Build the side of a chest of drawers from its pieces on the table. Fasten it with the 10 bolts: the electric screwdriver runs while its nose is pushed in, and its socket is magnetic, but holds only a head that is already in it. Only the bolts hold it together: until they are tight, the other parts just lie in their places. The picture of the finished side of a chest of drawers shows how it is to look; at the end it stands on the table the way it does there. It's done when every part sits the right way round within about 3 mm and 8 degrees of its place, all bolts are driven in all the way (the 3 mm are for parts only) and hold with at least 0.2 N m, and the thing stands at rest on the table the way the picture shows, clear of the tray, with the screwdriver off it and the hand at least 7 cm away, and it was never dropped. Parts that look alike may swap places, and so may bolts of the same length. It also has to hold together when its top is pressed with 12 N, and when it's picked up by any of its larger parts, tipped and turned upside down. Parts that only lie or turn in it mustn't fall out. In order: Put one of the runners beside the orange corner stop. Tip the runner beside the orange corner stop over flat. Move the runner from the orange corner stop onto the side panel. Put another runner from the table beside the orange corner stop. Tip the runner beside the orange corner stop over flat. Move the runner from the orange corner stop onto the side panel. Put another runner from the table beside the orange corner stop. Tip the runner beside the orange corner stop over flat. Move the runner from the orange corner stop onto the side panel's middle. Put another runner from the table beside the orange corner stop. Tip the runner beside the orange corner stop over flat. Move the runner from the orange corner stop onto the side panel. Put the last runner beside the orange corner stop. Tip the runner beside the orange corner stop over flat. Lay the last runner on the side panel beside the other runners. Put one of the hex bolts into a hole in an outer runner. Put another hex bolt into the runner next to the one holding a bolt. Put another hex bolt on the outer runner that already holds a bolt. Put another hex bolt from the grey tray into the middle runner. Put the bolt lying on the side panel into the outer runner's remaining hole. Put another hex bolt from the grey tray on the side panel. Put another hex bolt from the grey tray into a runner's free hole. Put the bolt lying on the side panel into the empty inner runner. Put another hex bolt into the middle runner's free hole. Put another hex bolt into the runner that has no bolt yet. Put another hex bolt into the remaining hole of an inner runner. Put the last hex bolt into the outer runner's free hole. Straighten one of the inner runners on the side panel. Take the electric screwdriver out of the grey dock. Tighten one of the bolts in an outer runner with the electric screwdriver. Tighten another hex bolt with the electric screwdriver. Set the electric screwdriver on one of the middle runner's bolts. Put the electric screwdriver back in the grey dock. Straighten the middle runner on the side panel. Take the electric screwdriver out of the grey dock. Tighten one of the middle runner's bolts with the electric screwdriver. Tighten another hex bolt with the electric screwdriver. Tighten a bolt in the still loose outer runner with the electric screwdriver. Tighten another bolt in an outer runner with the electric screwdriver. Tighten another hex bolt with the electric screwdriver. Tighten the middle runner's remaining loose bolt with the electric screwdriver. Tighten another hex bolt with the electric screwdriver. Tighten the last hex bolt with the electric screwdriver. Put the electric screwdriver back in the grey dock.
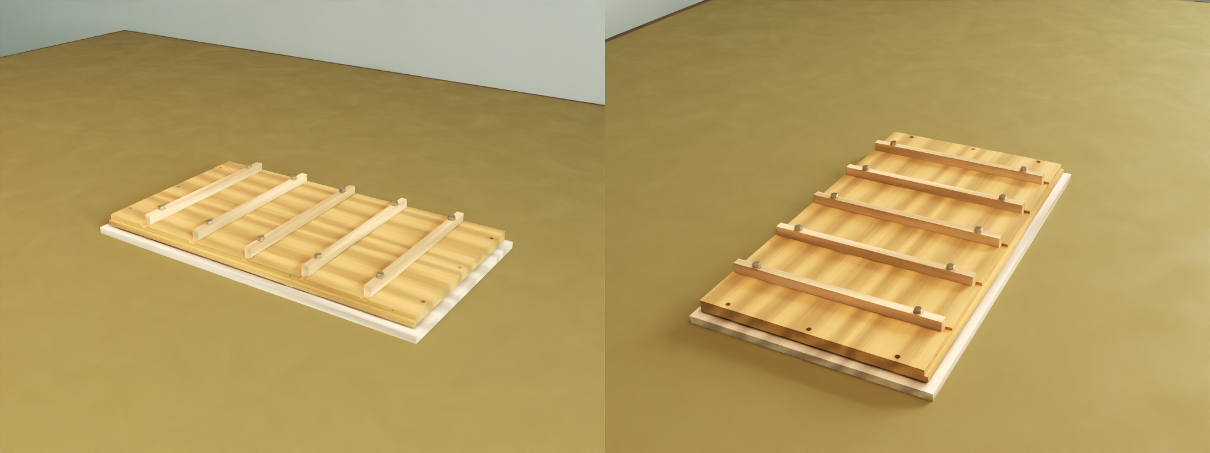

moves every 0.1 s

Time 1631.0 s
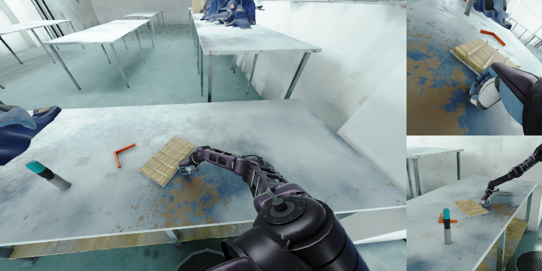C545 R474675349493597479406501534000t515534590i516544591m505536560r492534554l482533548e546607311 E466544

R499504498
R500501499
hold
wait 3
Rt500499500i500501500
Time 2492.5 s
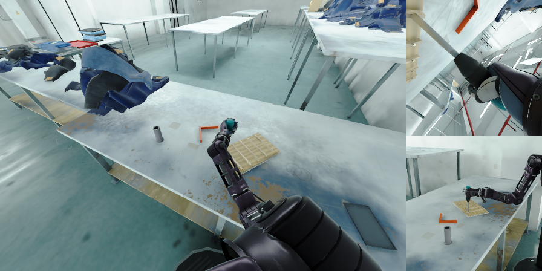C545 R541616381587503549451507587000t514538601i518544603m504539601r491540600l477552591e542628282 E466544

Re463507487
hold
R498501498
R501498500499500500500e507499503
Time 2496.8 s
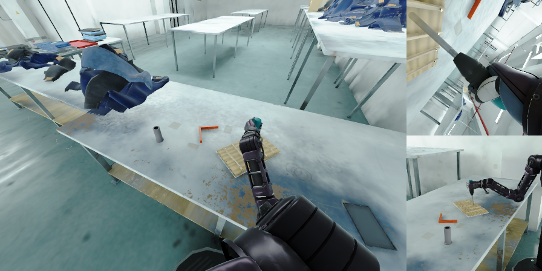C545 R570613375586518548450508586000t515538601i518544603m504539601r491540600l477553591e554627276 E466544

R527493477506500489500
R524494479505501490500
R520493483504501491500
R512496490503500494500
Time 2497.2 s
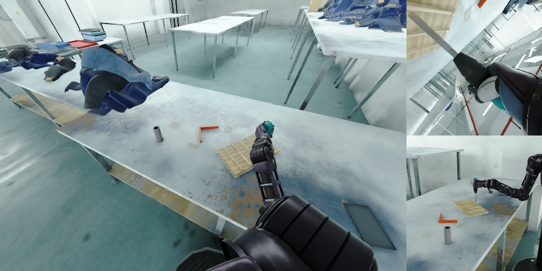C545 R579610368588502548452509587000t515538601i518544603m504539601r491540600l477553591e561627265 E466544

R504498496501500498500
hold
hold
hold
hold
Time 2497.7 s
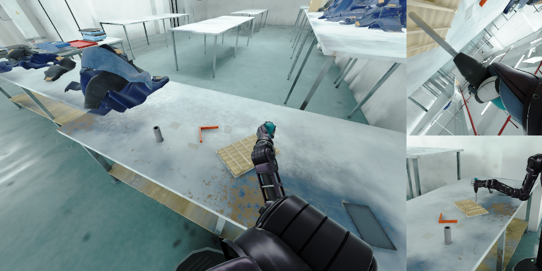C545 R580610367588501548452509587000t515538601i518544603m504539601r491540600l478553591e562627263 E466544

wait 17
Rl501500500
hold
hold
hold
Rl499500500
hold
hold
Rl501500500
hold
hold
hold
hold
hold
Rl499500500
hold
hold
Rl500499500
hold
hold
hold
hold
hold
Rl501499500
hold
hold
hold
hold
hold
hold
Rl499500500
hold
hold
Rl500499500
Rl501499500
hold
hold
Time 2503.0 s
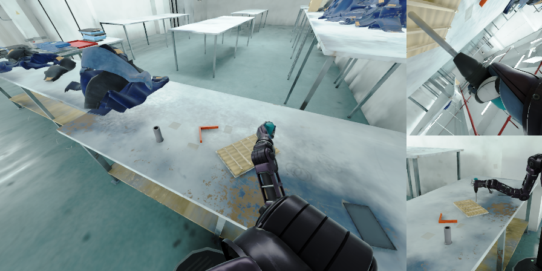C545 R580610367588501548452509587000t515538601i518544603m504539601r491540600l478554592e561627263 E466544

Rl500499500
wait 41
Rt506520490
hold
hold
hold
hold
hold
hold
hold
hold
hold
hold
hold
hold
hold
hold
hold
hold
hold
hold
hold
hold
hold
hold
hold
hold
Rt505520490
hold
hold
hold
hold
hold
hold
hold
hold
R499500499
R500503499501500501500
R500505499501500502500
R500505499
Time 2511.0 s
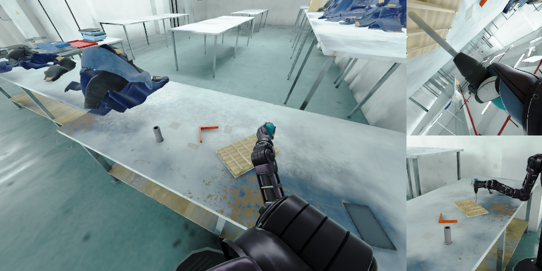C545 R580611367588502548452508587000t515538601i518544603m504539601r491540600l478554592e560627263 E466544

R499503500
hold
hold
R499499499
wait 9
R499500499
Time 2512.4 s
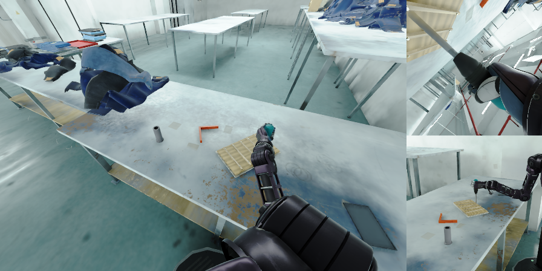C545 R580612367588502548452507587000t515538601i518544603m504539601r491540600l478554592e560627262 E466544

R499502499
R499503500
R499503500
R499503500
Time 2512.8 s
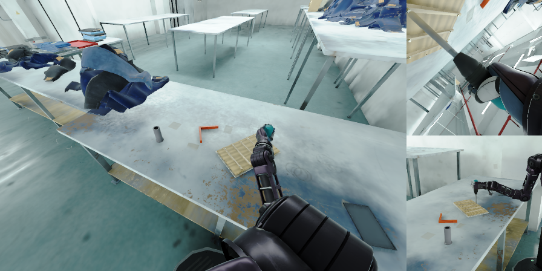C545 R580614367588502548452507587000t515538601i518544603m504539601r491540600l478554592e559628262 E466544

R499504499
R499504499
R499504500
hold
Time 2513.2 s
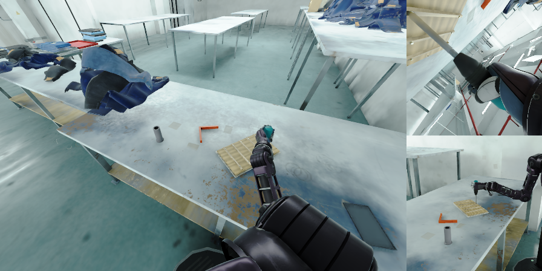C545 R580615367588502548452507587000t514538601i518544603m504539601r491540600l478554592e559628262 E466544

hold
R498502500
R498502500
hold
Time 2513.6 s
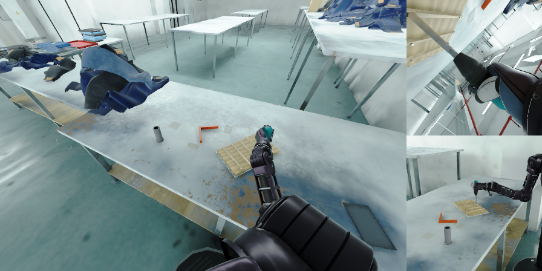C545 R580616368588503548452507587000t514538601i518544603m504539601r491540600l478554592e558628262 E466544

R499502500
hold
hold
R499502500
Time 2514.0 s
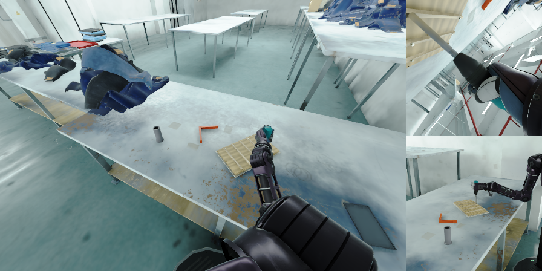C545 R580616368588503548452507587000t514538601i518544603m504539601r491540600l478554592e558628262 E466544

hold
R499503500
hold
hold
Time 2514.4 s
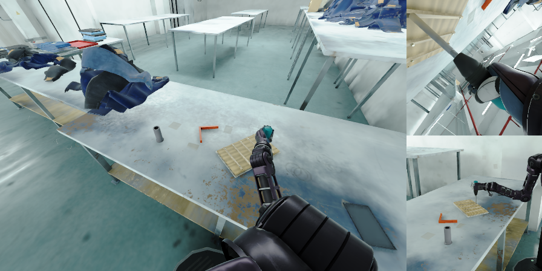C545 R580616368587503549451507587000t514538601i518544603m504539601r491540600l478554592e558628262 E466544

hold
hold
hold
hold
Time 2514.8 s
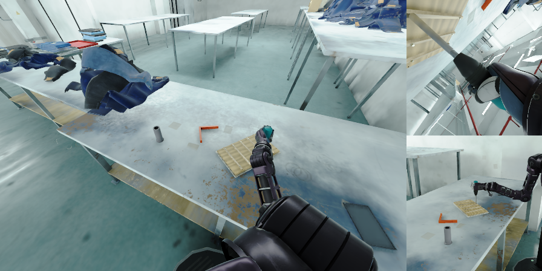C545 R580616368587503549451507587000t514538601i518544603m504539601r491540600l478554592e558628262 E466544

hold
hold
hold
R499500499
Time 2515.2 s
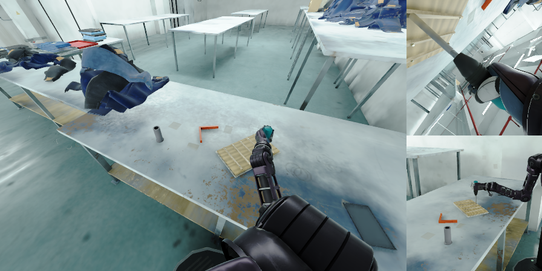C545 R580616368587503548452507587000t514538601i518544603m504539601r491540600l478554592e558628262 E466544

R500499500500501501500
R504500502499501503500t506520490
R507502504497500505500
R509503505496500507500
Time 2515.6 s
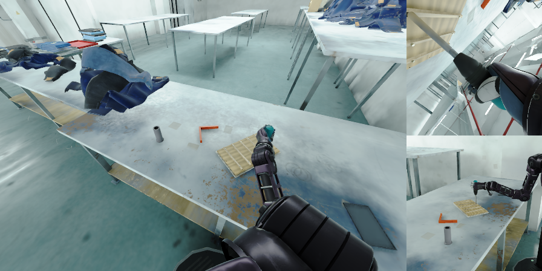C545 R582616368588508548452507587000t514538601i518544603m504539601r491540600l478554592e561627264 E466544

R510504505495500509500
R510504506495500509500
R509504507495500508500
R509505506495500508500
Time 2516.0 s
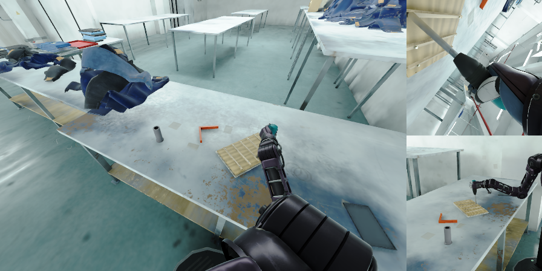C545 R586618371586522547451507587000t514538601i518544603m504539601r491540600l478554592e567624267 E466544

R509505506495500509500
R509506505495500509500
R509507505496500509500
R509505505496500508500
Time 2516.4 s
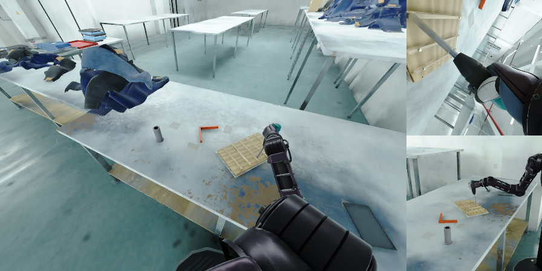C545 R590621373582536545450507586000t514538601i518544603m504539601r491540600l478554592e572620270 E466544

R507503504496500507500
R503500502
R500497501
R498495500
